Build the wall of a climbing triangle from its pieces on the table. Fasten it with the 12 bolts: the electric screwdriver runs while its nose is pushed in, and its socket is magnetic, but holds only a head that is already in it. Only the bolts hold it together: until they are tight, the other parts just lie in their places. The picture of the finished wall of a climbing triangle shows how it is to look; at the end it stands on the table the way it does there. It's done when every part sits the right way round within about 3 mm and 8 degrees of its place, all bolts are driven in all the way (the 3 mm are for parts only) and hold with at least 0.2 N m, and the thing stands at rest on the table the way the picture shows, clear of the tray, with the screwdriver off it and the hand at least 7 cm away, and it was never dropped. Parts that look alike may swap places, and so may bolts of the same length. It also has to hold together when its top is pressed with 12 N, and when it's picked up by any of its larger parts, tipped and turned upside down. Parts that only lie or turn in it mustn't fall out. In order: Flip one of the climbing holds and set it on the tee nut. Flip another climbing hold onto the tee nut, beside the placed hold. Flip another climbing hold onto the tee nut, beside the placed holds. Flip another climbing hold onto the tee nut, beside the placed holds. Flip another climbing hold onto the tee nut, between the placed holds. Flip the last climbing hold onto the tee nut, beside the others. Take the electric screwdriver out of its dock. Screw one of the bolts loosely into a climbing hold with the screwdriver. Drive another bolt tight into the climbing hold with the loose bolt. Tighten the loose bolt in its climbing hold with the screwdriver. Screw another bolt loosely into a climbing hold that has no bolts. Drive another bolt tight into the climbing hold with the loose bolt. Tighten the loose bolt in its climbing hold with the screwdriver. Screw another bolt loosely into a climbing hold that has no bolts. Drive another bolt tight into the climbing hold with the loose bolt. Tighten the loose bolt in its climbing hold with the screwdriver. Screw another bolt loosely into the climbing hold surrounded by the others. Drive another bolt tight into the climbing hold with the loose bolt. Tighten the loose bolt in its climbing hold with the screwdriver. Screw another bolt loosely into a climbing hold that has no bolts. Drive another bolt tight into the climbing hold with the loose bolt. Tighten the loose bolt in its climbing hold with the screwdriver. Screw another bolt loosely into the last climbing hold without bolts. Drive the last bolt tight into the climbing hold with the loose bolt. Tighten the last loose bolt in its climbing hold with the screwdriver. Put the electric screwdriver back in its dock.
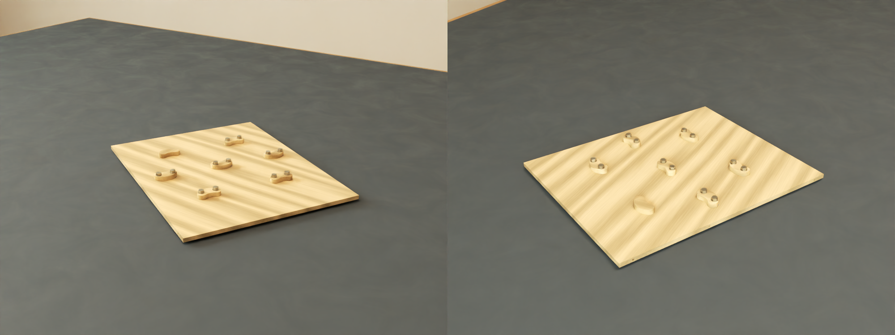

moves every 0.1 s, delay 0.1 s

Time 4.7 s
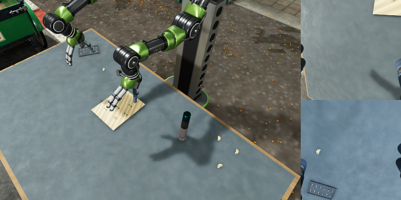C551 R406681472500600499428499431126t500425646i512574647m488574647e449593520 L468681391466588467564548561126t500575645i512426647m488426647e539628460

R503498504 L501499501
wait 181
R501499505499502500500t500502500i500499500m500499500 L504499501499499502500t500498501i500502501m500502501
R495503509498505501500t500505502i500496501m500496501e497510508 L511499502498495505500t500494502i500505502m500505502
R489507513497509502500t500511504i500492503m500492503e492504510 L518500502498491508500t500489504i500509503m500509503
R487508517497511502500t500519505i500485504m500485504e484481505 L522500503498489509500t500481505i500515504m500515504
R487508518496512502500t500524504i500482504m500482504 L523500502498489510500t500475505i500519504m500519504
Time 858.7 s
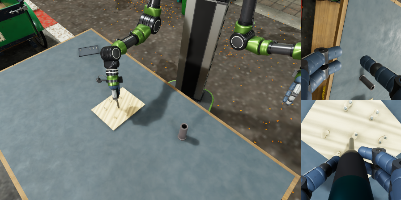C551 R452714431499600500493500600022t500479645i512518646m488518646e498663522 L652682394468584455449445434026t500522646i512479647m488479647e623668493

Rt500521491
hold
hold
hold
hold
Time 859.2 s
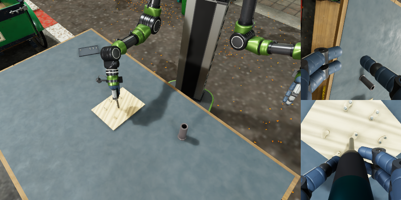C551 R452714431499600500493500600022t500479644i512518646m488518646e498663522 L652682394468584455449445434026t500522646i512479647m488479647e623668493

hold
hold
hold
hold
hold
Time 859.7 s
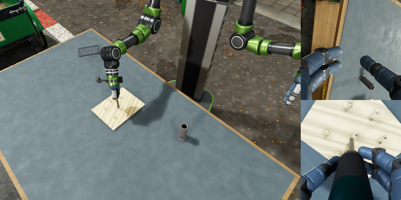C551 R452714431499600500493500600022t500479644i512518646m488518646e498663522 L652682394468584455449445434026t500522646i512479647m488479647e623668493

hold
hold
hold
hold
hold
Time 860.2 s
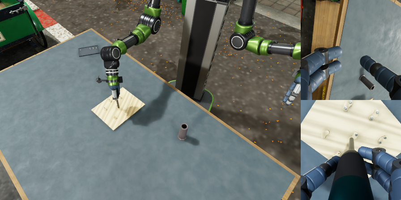C551 R452714431499600500493500600022t500479644i512518646m488518646e498663522 L652682394468584455449445434026t500522646i512479647m488479647e623668493

hold
hold
hold
hold
hold
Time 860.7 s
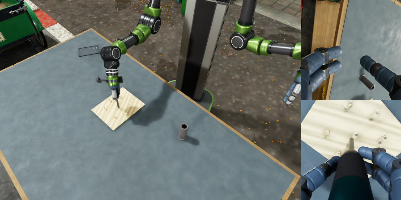C551 R452714431499600500493500600022t500479644i512518646m488518646e498663522 L652682394468584455449445434026t500522646i512479647m488479647e623668493

Ri500482493
hold
hold
hold
hold
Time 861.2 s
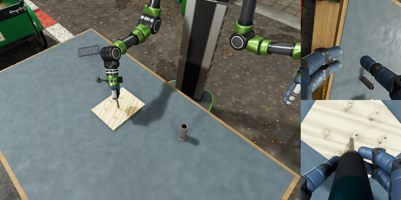C551 R452714431499600500493500600022t500479644i512518646m488518646e498663522 L652682394468584455449445434026t500522646i512479647m488479647e623668493

R500504502
R500501503
R502500508495501501500
R504500517486501504500
R507503526477500506500
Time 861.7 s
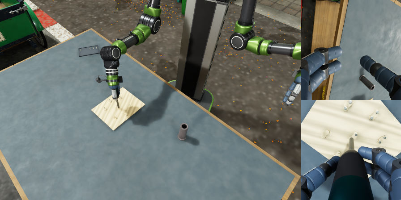C551 R452714431499600499493501600022t500479644i512518646m488518646e498663523 L651682394468584455449445434026t500522646i512479647m488479647e623668493

R510505534470500509500m500482493
R510506535469500509500
R509505533471501508500
R506500525478501506500
R503492515
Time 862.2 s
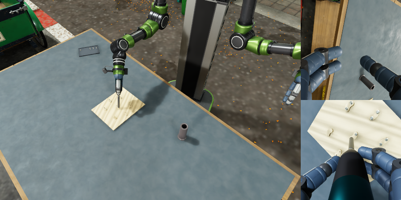C551 R455714441490593466491533594022t500479645i512518646m488518646e512669545 L651681394468584455449445434026t500522646i512479647m488479647e623668493

R499488512
R495489515499500501500
R488490526502499500500
R481490537504498500500
R476489548505497499500
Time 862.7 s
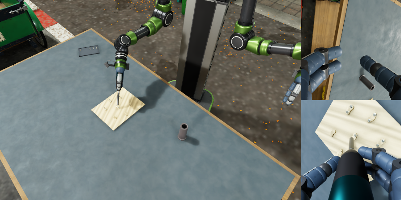C551 R454712447486589456490543590022t500479644i512518646m488518646e518669552 L651682394468584455449445434026t500522646i512479647m488479647e623668493

R473489554506497499500
R470488558507497500500
R468488559508497500500
R467489560508497500500
R465490560508497499500
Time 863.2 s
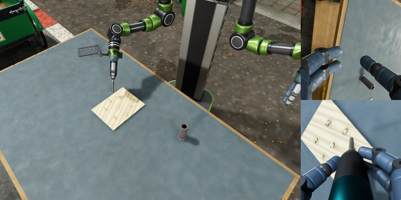C551 R444708467488592462487536592022t500479644i512518646m488518646e520669553 L651682394468584455449445434026t500522646i512479647m488479647e623668493

R465492561508497499500
R466493561508497499500
R467494561508497500500
R466495561508497500500
R467496561508497500500
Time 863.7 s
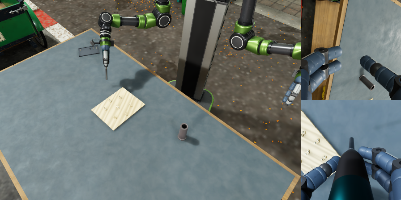C551 R431705490490595471484528595022t500479644i512518646m488518646e515669550 L651682394468584455449445434026t500522646i512479647m488479647e623668493

R467496561508497499500
R467496561509497499500
R467498562509497499500
R467500562508497500500
R468501561508497499500
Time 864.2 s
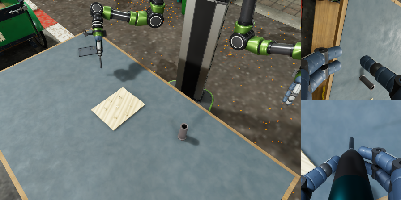C551 R419704513492598480480518596022t500479644i512518646m488518646e504668550 L651681394468584455449445434026t500522646i512479647m488479647e623668493

R469502560508497499500
R469502560508497499500
R470503560508497500500
R470504560508497500500
R471505560508497500500
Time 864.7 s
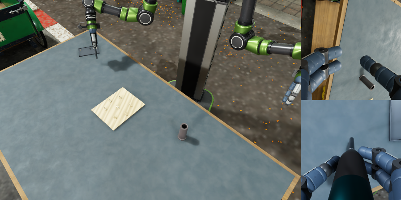C551 R407706537494599489476509597022t500479644i512518646m488518646e491666553 L651681394468584455449445434026t500522646i512479647m488479647e623668493

R470506560508497500500
R471507559508497500500
R471508556507498500500
R476507549506498500500
R481505540505498500500
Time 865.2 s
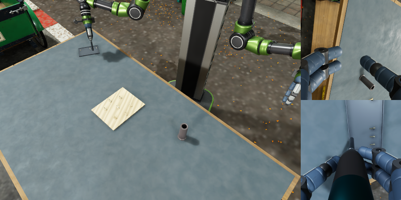C551 R395709560494600499472500596022t500479644i512518646m488518646e477660559 L651681394468584455449445434026t500522646i512479647m488479647e623668493

R488502528
hold
hold
R500498502501500500500
hold
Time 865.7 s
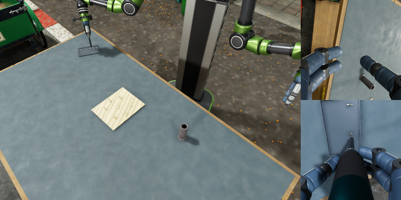C551 R390711571494600503471496595022t500479644i512518646m488518646e471656563 L651681394469584455449445434026t500522646i512479647m488479647e623668493

hold
hold
hold
Rt500520492
hold
hold
hold
hold
hold
Rm500481492
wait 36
R498500501499500499500
R492503502498500498500
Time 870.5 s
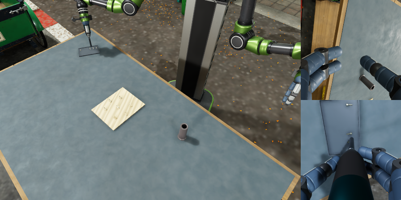C551 R390711571495600503471495595022t500479644i512518646m488518646e470656563 L651681394469584455449445434026t500522646i512479647m488479647e623668493

R489506502497500497500
R489507502497500497500
R492506501497503498500
R494505498498508499500
R496502495499517500500
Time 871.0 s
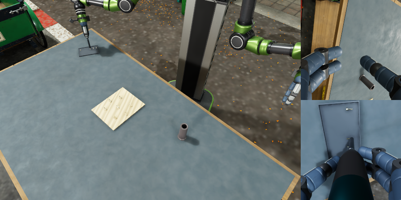C551 R386714571498600500472500596022t500479644i512518646m488518646e465653565 L651681394469584455449445434026t500522646i512479647m488479647e623668493

R496500492500526500500
R495500489500532500500
R494501487500536500500
R493501486500537501500
R494501486499538501500
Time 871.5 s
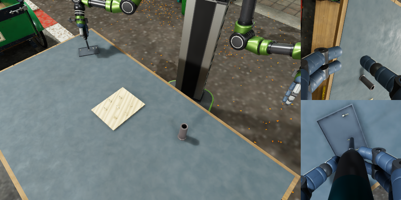C551 R383714568499600501508499600022t500479644i512518646m488518646e468655564 L651681394469584455449445434026t500522646i512479647m488479647e623668493

R494500487499538501500
R493500487499538501500
R493500486500532501500
R493500486500524501500
R494500487500514501500
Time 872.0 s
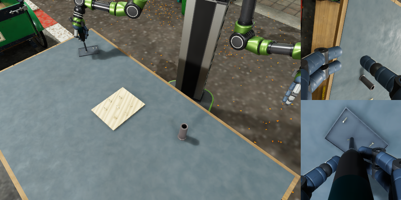C551 R380714562499600501553500585022t500479644i512518646m488518646e474659560 L651681394469584455449445434026t500522646i512479647m488479647e623668493

R494500487
R494500488
R493500487
R493499487
R493499488
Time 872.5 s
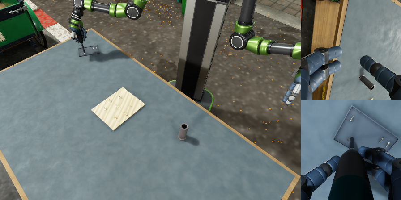C551 R378714557499600501560500580022t500479644i512518646m488518646e475659558 L651681394468584455449445434026t500522646i512479647m488479647e623668493

R493499488
R493499488
R494499489
R494499492
R494498495
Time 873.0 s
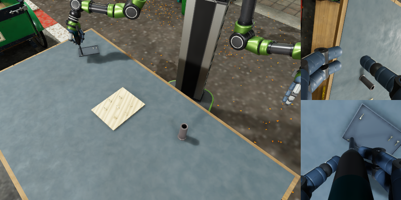C551 R375714553499600501560500580022t500479644i512518646m488518646e472658556 L651681394469584455449445434026t500522646i512479647m488479647e623668493

R496496496
R498494498499500500500
R500492500
R503490500500498502500
R507491499502493505500
